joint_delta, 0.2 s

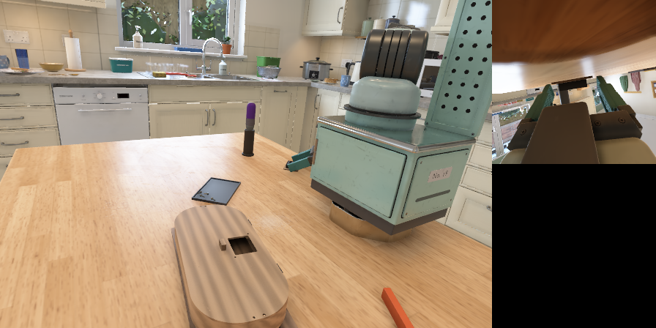R joints 146 76 11 129 103 51 -31, -45 -362 19, 61 -62 -50, 72 70 0, 84. Camera 606 414 370, -47 -81 -35, -87 48 7

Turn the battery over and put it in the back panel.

R500503498498499501499500
